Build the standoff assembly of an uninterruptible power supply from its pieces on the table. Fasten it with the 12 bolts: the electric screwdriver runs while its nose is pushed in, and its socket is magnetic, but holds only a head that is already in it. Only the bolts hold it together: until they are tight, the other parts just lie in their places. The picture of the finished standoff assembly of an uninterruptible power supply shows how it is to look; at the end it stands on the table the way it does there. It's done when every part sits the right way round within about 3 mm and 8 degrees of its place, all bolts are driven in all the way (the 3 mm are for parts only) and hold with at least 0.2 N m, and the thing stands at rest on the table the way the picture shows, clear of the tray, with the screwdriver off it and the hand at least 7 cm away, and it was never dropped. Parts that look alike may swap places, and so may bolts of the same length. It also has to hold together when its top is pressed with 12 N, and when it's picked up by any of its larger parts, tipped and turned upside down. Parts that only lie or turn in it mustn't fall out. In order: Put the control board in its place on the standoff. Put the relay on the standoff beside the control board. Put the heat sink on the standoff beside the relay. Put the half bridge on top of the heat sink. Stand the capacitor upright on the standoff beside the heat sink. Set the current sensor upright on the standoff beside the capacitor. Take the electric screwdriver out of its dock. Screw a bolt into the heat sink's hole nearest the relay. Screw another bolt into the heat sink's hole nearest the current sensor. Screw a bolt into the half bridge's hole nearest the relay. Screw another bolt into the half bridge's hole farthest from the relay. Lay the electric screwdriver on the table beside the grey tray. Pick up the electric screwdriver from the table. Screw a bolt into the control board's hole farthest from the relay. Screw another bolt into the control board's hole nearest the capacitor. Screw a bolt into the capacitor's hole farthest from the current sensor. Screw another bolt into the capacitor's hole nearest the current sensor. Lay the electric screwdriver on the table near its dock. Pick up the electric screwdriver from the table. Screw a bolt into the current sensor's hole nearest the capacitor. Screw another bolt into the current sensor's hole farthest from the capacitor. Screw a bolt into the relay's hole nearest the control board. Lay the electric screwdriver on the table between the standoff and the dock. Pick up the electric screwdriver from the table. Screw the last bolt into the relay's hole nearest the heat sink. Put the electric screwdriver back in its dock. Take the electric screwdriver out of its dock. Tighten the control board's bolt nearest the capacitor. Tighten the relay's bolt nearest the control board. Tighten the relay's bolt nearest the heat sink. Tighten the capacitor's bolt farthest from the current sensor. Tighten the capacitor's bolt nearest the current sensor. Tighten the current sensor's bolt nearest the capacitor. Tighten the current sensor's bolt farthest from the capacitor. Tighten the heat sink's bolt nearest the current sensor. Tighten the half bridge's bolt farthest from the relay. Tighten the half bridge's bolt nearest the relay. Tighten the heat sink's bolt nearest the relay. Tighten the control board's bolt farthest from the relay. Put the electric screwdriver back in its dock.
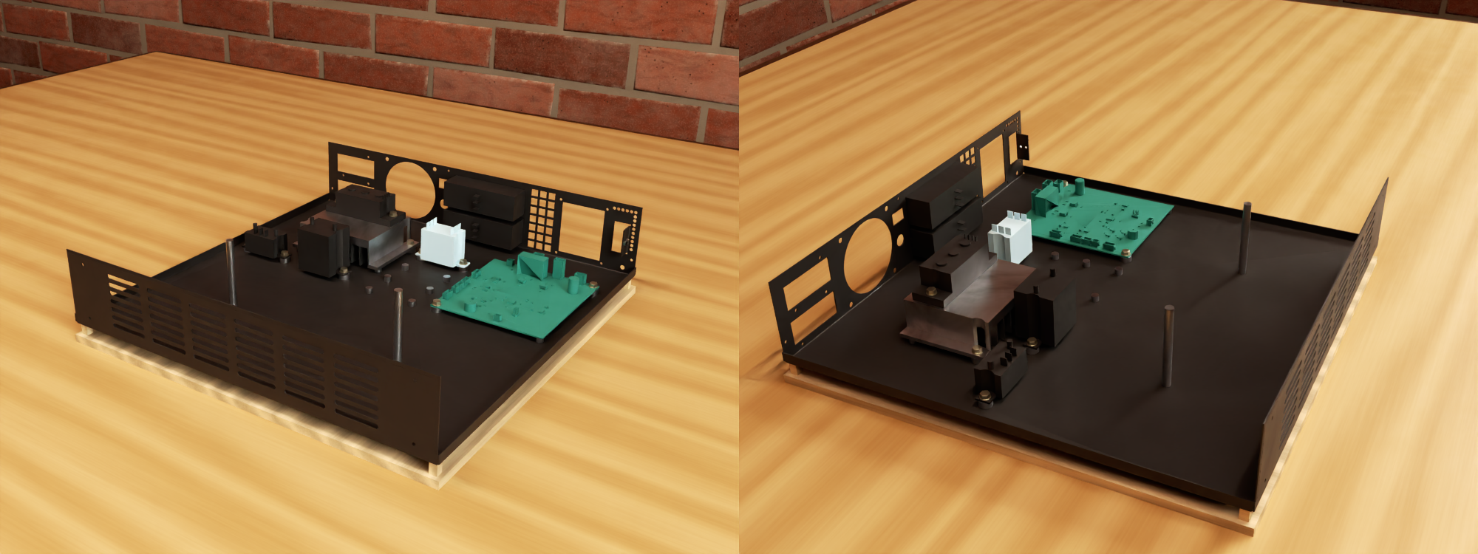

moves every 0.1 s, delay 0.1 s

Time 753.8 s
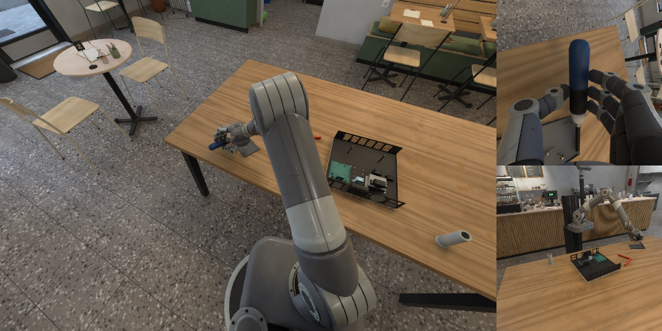C556 R471685413431568524463439570026t500474676i530522678m500523678r470524678e515564330 E512556

R500494498
R500494496t500524491
R499494496i500486495
R499494497r500488497
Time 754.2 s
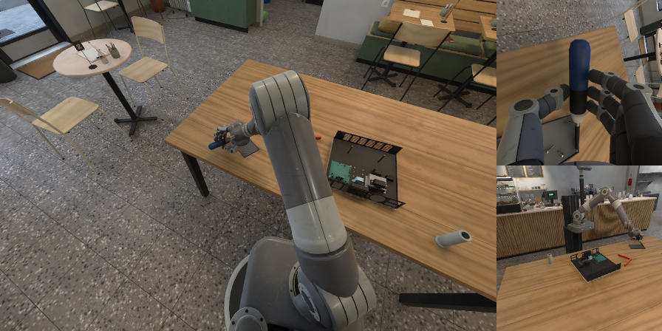C556 R471683411431568524464439570026t500474676i530522677m500523677r470523678e515563329 E512556

R501492497
R504490496
R508489492r500488496
R511491487
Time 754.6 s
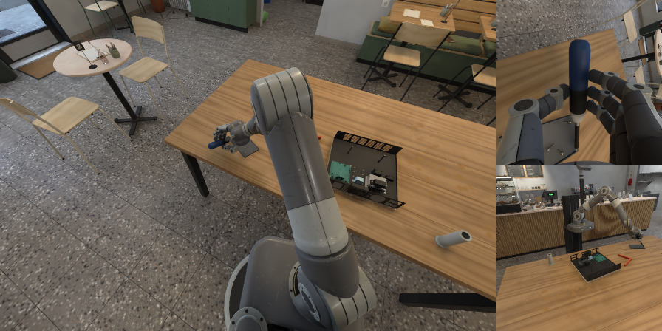C556 R472680410431568524464439570026t500473676i530522677m500523677r470523678e517559326 E512556

R512492486
R511493488
R507495492
hold
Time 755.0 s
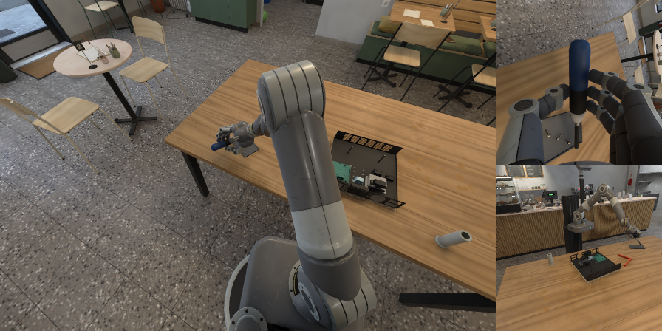C556 R477677404431568524464439570026t500473676i530522677m500523677r470523678e519555323 E512556

hold
hold
hold
hold
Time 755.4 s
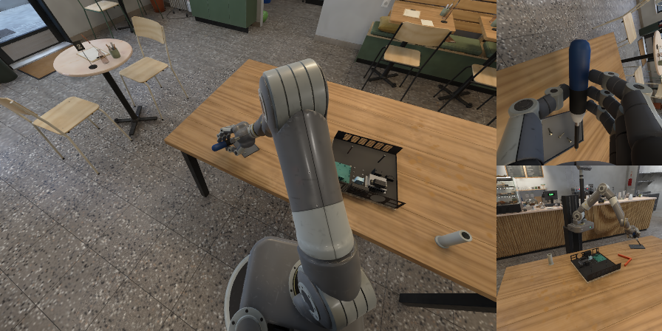C556 R477677404431568524464439570026t500473676i530522677m500523677r470523678e519555323 E512556

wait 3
Ri500487495
hold
hold
Rm500487496
hold
Ri500487496
hold
hold
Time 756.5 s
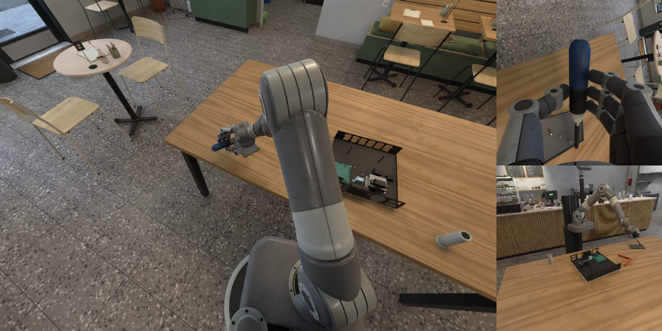C556 R477677404431568524464439570026t500473676i530522677m500523678r470523678e519555323 E512556

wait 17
Rr500487496
hold
hold
hold
hold
hold
hold
hold
R501499500
R504497500500501500500
R508494499500503500500
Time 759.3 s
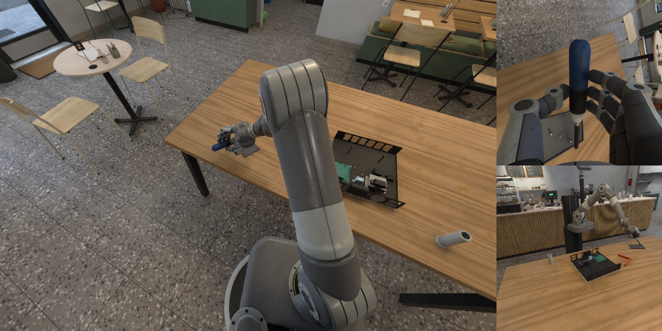C556 R477677404431568524464439571026t500473676i530522677m500523678r470523678e519555323 E512556

R518490499499506499500
R528488499498509499500t500525490
R539487498498513499500e508484485
R546487496498516499500i500487496
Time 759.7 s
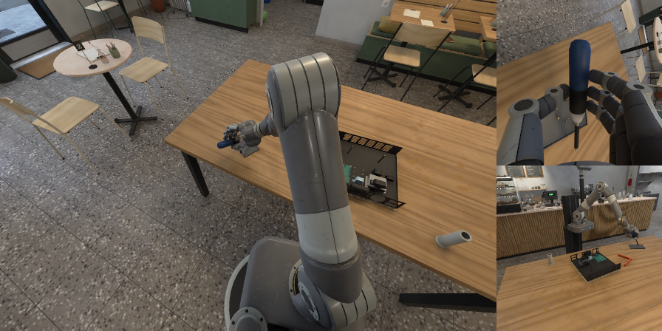C556 R486673403435569530472441575026t500473676i530522677m500523678r470523678e522551320 E512556

R549488495498518499500
R550489497498519500500
R551489497498518501500
R551489496499518502500
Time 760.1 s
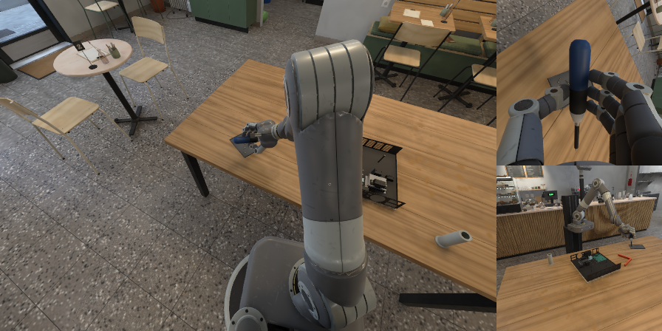C556 R508668402445571545494443582026t500473676i530522677m500523678r470523678e527543312 E512556

R550489496500518503500
R551489498501519503500
R551489497502519504500e509492490
R550488494502518505500
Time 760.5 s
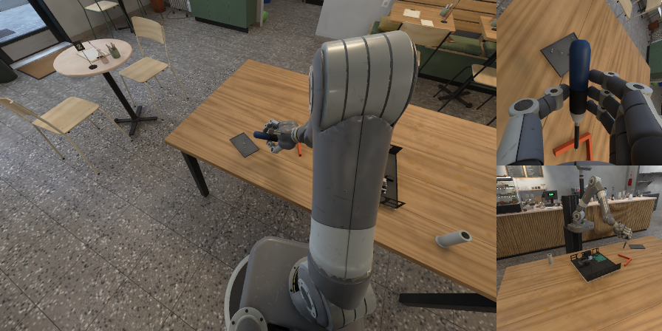C556 R531663401457568559520443580026t500473676i530522677m500523678r470523678e533539307 E512556

R549488491503518505500
R549488490504519506500
R549489490504518507500
R548489491505518509500
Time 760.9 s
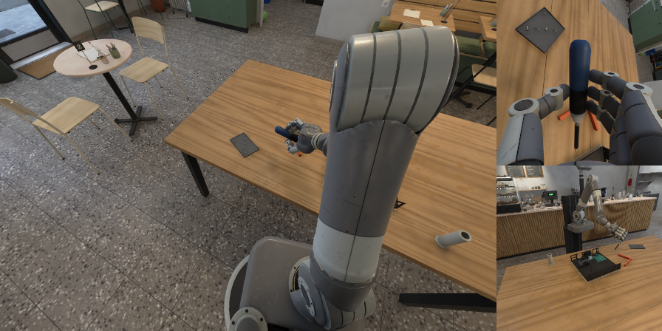C556 R553658397469561573546443568026t500473676i530522677m500523678r470523678e538536303 E512556

R549490490506518509500
R548489489506517509500
R548488489507516510500
R549488488508515511500
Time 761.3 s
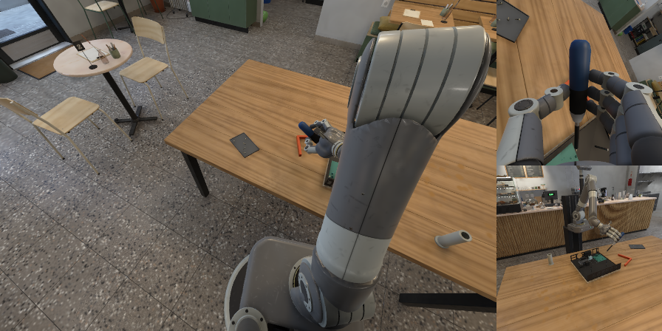C556 R577653392484549586572447544026t500473676i530522677m500523678r470523678e546535302 E512556

R549489486509514512500
R549490484510514512500
R548491483510513512500
R548490484511512513500
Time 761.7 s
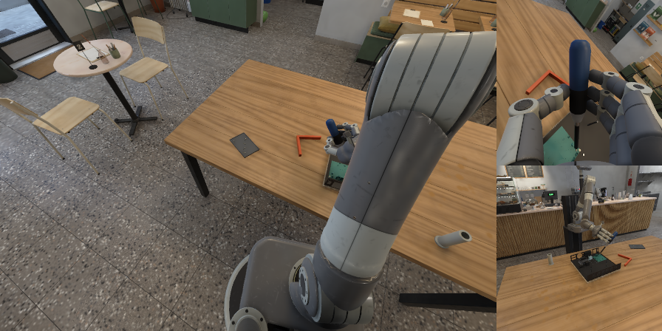C556 R598648385495534594588457520026t500473676i530522677m500523678r470523678e556538306 E512556

R547489483512511513500
R547489481512510513500
R546489481512510514500
R545489482513509514500
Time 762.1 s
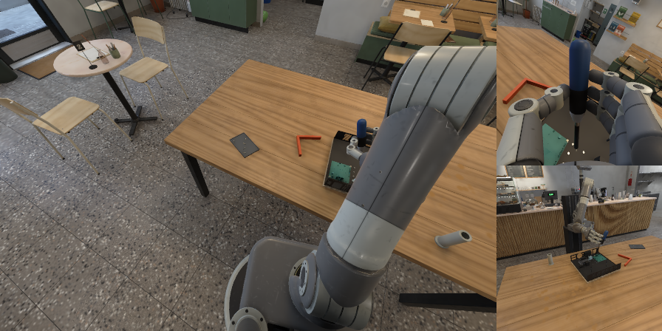C556 R617644378504519598596472502026t500473676i530522677m500523678r470523678e566542310 E512556

R545491483514507514500
R544495484513506513500
R538501487511504511500
R529507490509503509500
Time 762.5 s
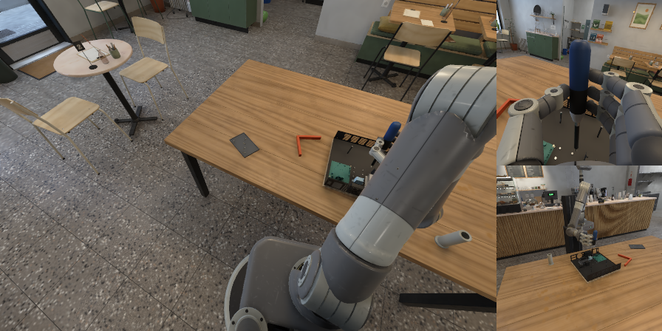C556 R638641370512500599599495488026t500473676i530522677m500523678r470523678e585553313 E512556

R518514494506502506500r500487495
R508520496504501503500
R502520498e514520509
R500517500
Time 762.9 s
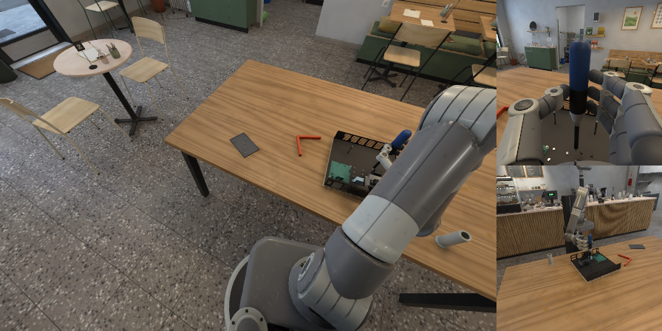C556 R643648368514494599599502486026t500473676i530522677m500523678r470523678e593560315 E512556

R500512500
R500507499r500487496
hold
R500500500
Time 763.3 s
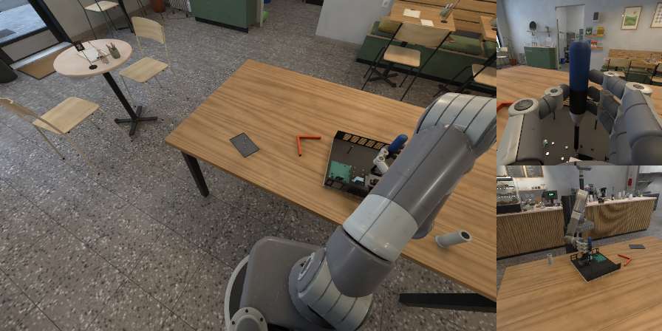C556 R643653368514494599599502486026t500473676i530522677m500523678r470523678e597565317 E512556

hold
hold
hold
hold
hold
Ri500488496
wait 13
R501500498
